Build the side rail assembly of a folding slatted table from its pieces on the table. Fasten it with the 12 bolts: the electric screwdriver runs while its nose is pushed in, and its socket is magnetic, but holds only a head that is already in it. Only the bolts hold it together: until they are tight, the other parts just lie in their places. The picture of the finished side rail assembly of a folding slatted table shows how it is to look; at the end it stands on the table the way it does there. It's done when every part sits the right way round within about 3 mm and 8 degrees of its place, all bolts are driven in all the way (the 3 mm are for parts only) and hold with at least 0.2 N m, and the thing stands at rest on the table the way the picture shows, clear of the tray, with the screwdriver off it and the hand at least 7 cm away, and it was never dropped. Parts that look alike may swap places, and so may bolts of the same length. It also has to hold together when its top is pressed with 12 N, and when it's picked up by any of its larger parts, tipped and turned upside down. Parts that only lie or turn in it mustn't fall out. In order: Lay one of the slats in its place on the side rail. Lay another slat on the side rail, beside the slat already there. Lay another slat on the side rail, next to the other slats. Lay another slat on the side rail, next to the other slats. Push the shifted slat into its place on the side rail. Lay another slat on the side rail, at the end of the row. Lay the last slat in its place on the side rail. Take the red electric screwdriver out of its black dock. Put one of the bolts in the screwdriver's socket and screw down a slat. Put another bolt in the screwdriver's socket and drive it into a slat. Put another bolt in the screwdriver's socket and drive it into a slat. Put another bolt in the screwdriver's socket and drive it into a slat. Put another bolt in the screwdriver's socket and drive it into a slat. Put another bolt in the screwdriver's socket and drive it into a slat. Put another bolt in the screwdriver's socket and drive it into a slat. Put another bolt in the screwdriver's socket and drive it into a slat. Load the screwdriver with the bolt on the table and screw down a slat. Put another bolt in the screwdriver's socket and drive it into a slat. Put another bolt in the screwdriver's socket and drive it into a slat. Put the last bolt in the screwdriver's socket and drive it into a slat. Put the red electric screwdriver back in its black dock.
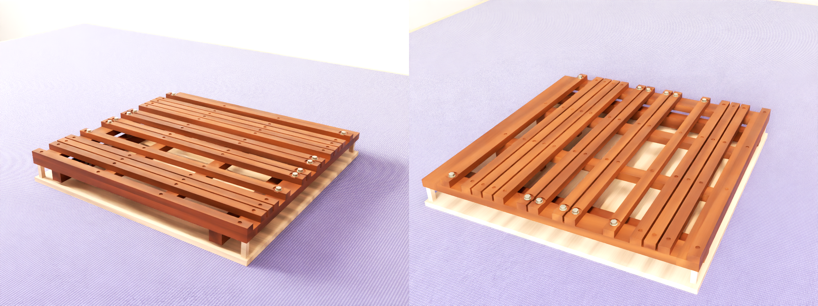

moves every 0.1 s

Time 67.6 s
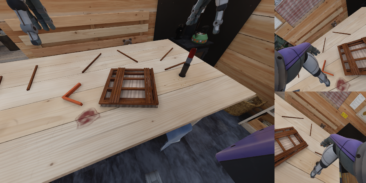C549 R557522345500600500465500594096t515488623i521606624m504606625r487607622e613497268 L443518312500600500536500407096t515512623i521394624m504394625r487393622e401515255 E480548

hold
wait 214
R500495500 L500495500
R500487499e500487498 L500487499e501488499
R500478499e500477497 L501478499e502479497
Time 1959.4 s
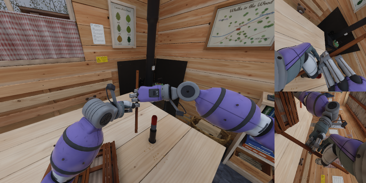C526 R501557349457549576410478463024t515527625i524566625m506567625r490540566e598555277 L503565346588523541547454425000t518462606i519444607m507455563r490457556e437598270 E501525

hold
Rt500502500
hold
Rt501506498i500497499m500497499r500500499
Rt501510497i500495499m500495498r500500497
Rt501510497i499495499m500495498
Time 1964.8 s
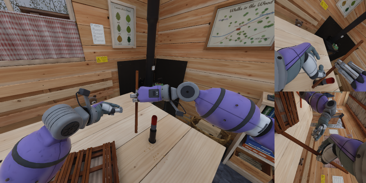C526 R501557349457549576410478463007t516537623i524560625m506560624r490543556e598555277 L480565337585536539548478415013t518473607i517434608m507456574r490459566e417596260 E501525

L458509482519513526500
L460510483519515526500e444472455
L460510484518517525500
L459509485517519525500
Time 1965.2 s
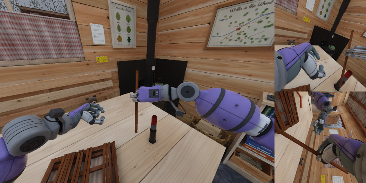C526 R501557349457549576410478463007t516537623i524560625m506560624r490543556e598555277 L462570329575557533528517405013t518473607i517434608m507456574r490459566e393585241 E501525

L459509486516521524500
L461508487514521522500e464434465
L464507488512520520500
L468506490511519518500e493481483
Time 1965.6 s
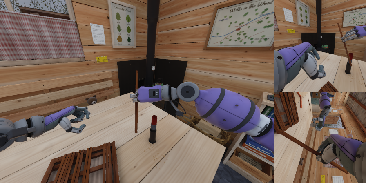C526 R501557349457549576410478463007t516537623i524560625m506560624r490543556e598555277 L446574324563574524490539408013t518473607i517434608m507456574r490459566e378560226 E501525

L470506490509518516500e505519489
L474506489508518514500
L479505489506516512500
L487503493503510508500
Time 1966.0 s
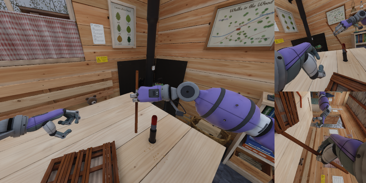C526 R501557349457549576410478463007t516537623i524560625m506560624r490543556e598555277 L436576319553582519462544418013t518473607i517434608m507456574r490459566e380567223 E501525

L495501497501504503500
hold
hold
hold
hold
hold
hold
Rt501509497
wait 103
Rt500509497
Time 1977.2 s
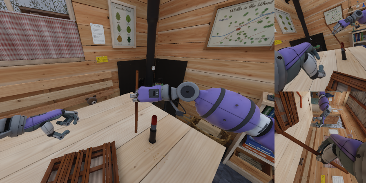C526 R501557349457549576410478463007t516538623i524560625m506560624r490543556e598555277 L435576319553583519461543419013t518473607i517434608m507456574r490459566e380567223 E501525

hold
hold
hold
Rt501509497
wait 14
R505501500496500502500
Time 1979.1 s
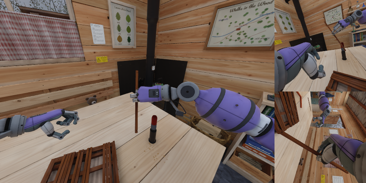C526 R501557349457549576410478463007t516538623i524560625m506560625r490543556e598555277 L435576319553583519461543419013t518473607i517434608m507456574r490459566e380567223 E501525

R512503499491500504500
R520505499484501507500
R526506498478502509500
R531507497475503509500
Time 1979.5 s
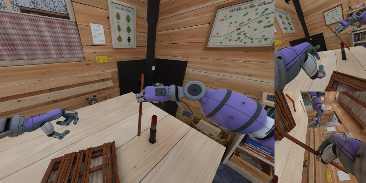C526 R509559348453560565412463470007t516538623i524560625m506560625r490543556e601557274 L435576319553583519461543419013t518473607i517434608m507456574r490459566e380567223 E501525

R533506497474503508500e512499488
R533505497474503508500
R532506497474504507500
R531508496474505506500
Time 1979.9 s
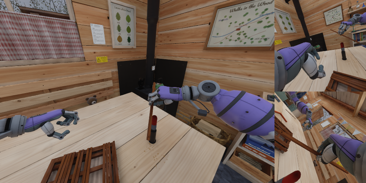C526 R522563345448575541417445493007t516538623i524560625m506560625r490543556e606557270 L435576319553583519461543419013t518473607i517434608m507456574r490459566e380567223 E501525

R531507496474505506500e509494492
R531508496473505505500
R532508497473505504500
R531509497474505503500
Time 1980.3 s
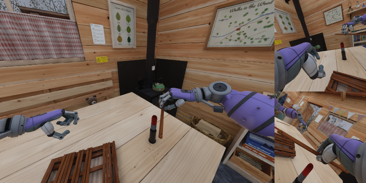C526 R536566343444581515421442521007t516538623i524560625m506560624r490543556e609555267 L435576319553583519461543419013t518473607i517434608m507456574r490459566e380567223 E501525

R531508498474505503500
R530508498474505502500
R529508497474505501500
R526507497478504500500e500492502
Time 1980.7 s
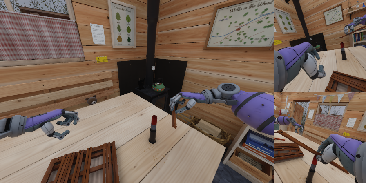C526 R547569341441580491426451545007t516538623i524560625m506560624r490543556e610554266 L435576319553583519461543419013t518473607i517434608m507456574r490459566e380567223 E501525

R519506498483503499500
R511504499490502499500
hold
R501500500
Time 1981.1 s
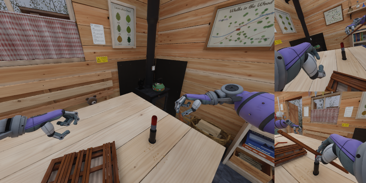C526 R554572339441577476427462557007t516538623i524560625m506560624r490543556e609552267 L435577319553583519461543419013t518473607i517434608m507456574r490459566e380568223 E501525

hold
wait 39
Rt502509497
hold
hold
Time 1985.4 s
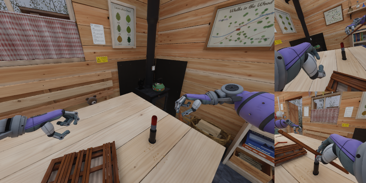C526 R554572340441577477427462557007t516538623i524560625m506560624r490543556e609552267 L435577319553583519461543419013t518473607i517434608m507456574r490459566e380568223 E501525

Rt501509497
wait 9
Rt500509497
hold
hold
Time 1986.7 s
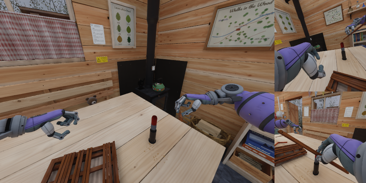C526 R554572340441577477427462557007t516538623i524560625m506560624r490543556e609552267 L435577319553583519461543419013t518473607i517434608m507456574r490459566e380568223 E501525

hold
hold
hold
hold
hold
hold
hold
hold
hold
hold
hold
hold
hold
hold
hold
hold
hold
Rt501509497
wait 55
Rm500497499
hold
hold
hold
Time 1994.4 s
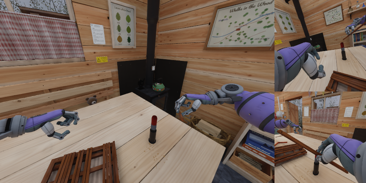C526 R554572340441577477427462557007t516538623i524560625m506560625r490543556e609552267 L435577319553583519461543419013t518473607i517434608m507456574r490459566e380568223 E501525

hold
hold
hold
hold
hold
hold
hold
hold
hold
hold
hold
hold
hold
hold
Rm500496498
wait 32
E499501
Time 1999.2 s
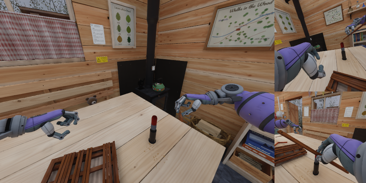C526 R554572340441577477427462557007t516538623i524560625m507560624r490543556e609552267 L435577319553583519461543419013t518473607i517434608m507456574r490459566e380568223 E501525

E486509
E459528
E425550
E396570
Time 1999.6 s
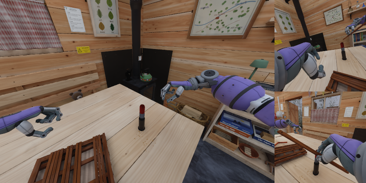C530 R537563346445577469420462547007t516538623i524560625m507560624r490543556e602543282 L422568310550583525472543414013t518473607i517434608m507456574r490459566e380559207 E490532

E383578
E389574
E413558
E448535
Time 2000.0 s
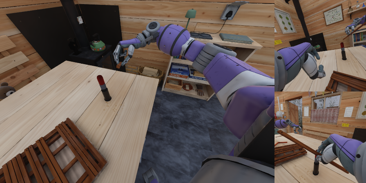C549 R480563354465577447408462506007t516538623i524560625m507560624r490543556e566543325 L393568269533583545513543411013t518473607i517434608m507456574r490459566e402559159 E465549

hold
hold
hold
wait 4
Rt502509497
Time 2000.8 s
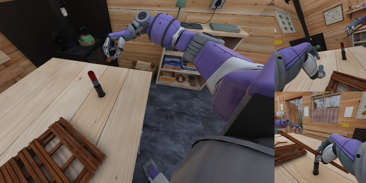C552 R466560351469577445408462499007t516538623i524560625m507560624r490543556e555540329 L387565260529583548520543412013t518473607i517434608m507456574r490459566e404556151 E462551

hold
hold
Rt501509497
B500500501
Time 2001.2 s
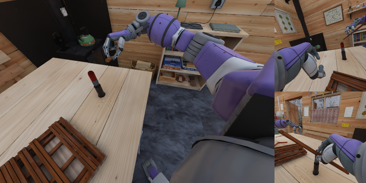C552 R466560351469577445408462499007t517538623i524560625m507560624r490543556e555540329 L387565260529583548520543412013t518473607i517434608m507456574r490459566e404556151 E462551

B500500505
B499500512
B499500520
B498500528
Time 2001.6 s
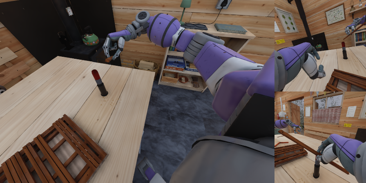C552 R465560350469577444408462498007t517538623i524560625m507560624r490543556e555540329 L386565258529583548521543412013t518473607i517434608m507456574r490459566e404556151 E462551

B498500536
B497500543
Rm500497499 B497500550
B496500555
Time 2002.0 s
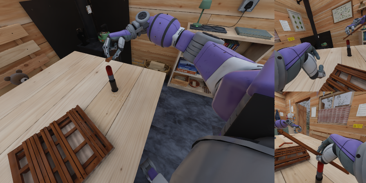C551 R466562350470577444408462496007t517538623i524560625m507560624r490543556e558542330 L389567257528583548523543413013t518473607i517434608m507456574r490459566e409558150 E462551

Rt500509497 B496500561
B496500566
B495500573
B495500576
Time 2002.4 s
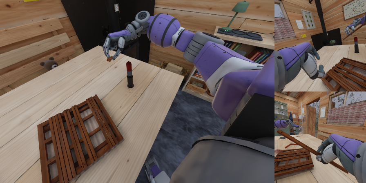C552 R467562354470577444408462496007t516538623i524560625m507560625r490543556e560542333 L390567261528583548523543413013t518473607i517434608m507456574r490459566e409558155 E462551

Rt501509497 B495500581
B495499583
B494499585
B494500585
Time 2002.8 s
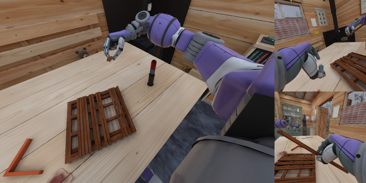C551 R469563348471577444408462496007t516538623i524560625m507560625r490543556e562543328 L393568255528583549523543413013t518473607i517434608m507456574r490459566e412559149 E462551

R501499500500500500500 B495500585
B495500585
R500500500 B495500585
B494500583
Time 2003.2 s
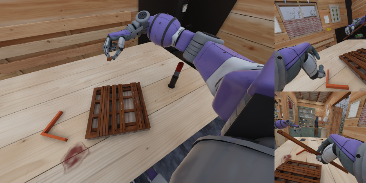C551 R466559351471577443408462496007t516538623i524560625m507560625r490543556e558539331 L389564258528583549523543413013t518473607i517434608m507456574r490459566e409555152 E462551

B495499580
R500500500 B495499578
B495500573
B495500568
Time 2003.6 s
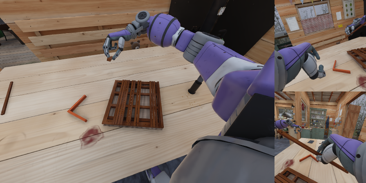C551 R468560352469577444407462498007t516538623i524560625m507560625r490543556e557541331 L389565261529583548521543412013t518473607i517434608m507456574r490459566e407556151 E462551

B496500563
Rm499496498 B497500558
B497500552
B497500545
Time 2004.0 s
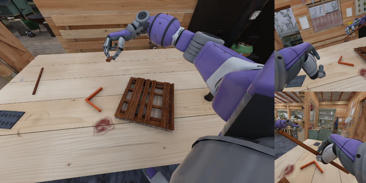C551 R465559351471577444408462496007t516538623i524560625m506560624r490543556e556539331 L388564258528583549523543413013t518473607i517434608m507456574r490459566e408555151 E462551

B497500539
B498500531
Rm500496499 B499500524
B499500516
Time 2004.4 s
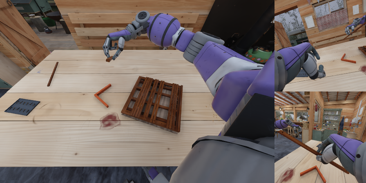C552 R465560349470577444408462498007t516538623i524560625m506560625r490543556e554540329 L386565258529583548521543412013t518473607i517434608m507456574r490459566e405556149 E462551

B499500507
hold
hold
hold
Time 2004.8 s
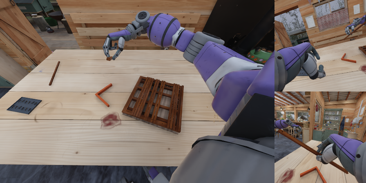C552 R471559355469577445408462499007t516538623i524560625m507560625r490543556e559540333 L391564264529583547520543412013t518473607i517434608m507456574r490459566e408555155 E462551

hold
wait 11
R501500500
R505502497503495502500
R511504494506490504500
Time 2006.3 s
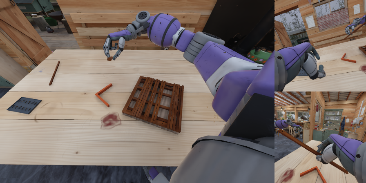C552 R472559354469578445408461496007t516538623i524560625m507560625r490543556e560540333 L391564264529583547520543412013t518473607i517434608m507456574r490459566e408555154 E462551

R517506492509485505500
R520508491510482506500
R521509491511480507500
R522509490511479507500
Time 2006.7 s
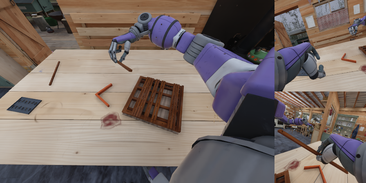C552 R480563350475583450416456468007t516538623i524560625m507560625r490543556e560541332 L391564264529583547520543412013t518473607i517434608m507456574r490459566e408555154 E462551

R523509490510478506500
R523509490510478505500
R523509490510477505500e499497501
R523508489509477505500
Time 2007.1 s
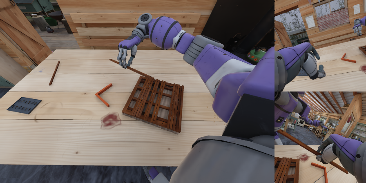C552 R490567346482588457435456437007t516538623i524560625m507560625r490543556e560542332 L391564264529583547520543412013t518473607i517434608m507456574r490459566e408555154 E462551

R523508489508476504500
R522509490508476503500
R523509490508476503500
R524509489507476503500
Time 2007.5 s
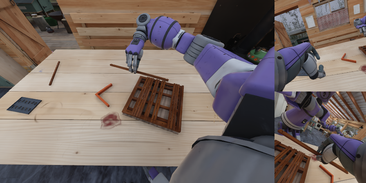C552 R500570342491592463464462415007t516538623i524560625m507560625r490543556e561542332 L391564264529583547520543412013t518473607i517434608m507456574r490459566e408555154 E462551

R524510489507475503500e506491500
R523510489506475502500e507479502
R523509489505476501500e508474502
R524509488505476501500i499497499e508476501
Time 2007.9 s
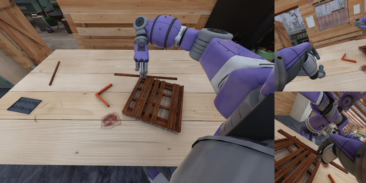C552 R510575338500595470498470405007t516538623i524560625m507560625r490543556e564535332 L391564264529583547520543412013t518473607i517434608m507456574r490459566e408555154 E462551

R523509489505475501500e507477500
R522509489504475501500e505480499
R521509490503475500500e503483499
R521508490503475499500e503484499
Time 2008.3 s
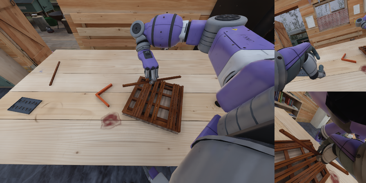C551 R517581332508597477534476409007t516538623i523560625m507560625r490543556e564529330 L389566261529583548521543412013t518473607i517434608m507456574r490459566e407557152 E462551

R522510490503475498500e504488499
R523509490502475499500e505489498
R524510490501475498500e505491498
R523511489501475498500e505493498
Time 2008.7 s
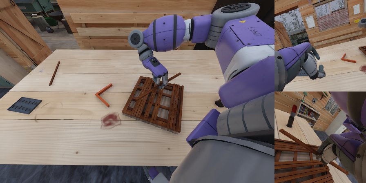C552 R530583329517597485564478426007t516538623i523560625m507560625r490543556e569522331 L391564264529583548520543412013t518473607i517434608m507456574r490459566e408555155 E462551

R522511489500475497500e504496498
R522511490500475496500e503496499
R521518490499476496500
R518525490499479496500
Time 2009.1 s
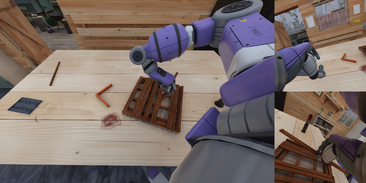C551 R537592323525596493585474455007t516538623i523561625m507560625r490543556e567524329 L389567261529583548521543412013t518473607i517434608m507456574r490459566e407558152 E462551

R513526493499486498500
R507529496500493499500m500495498
R502527499500498499500e490508504
R500525500
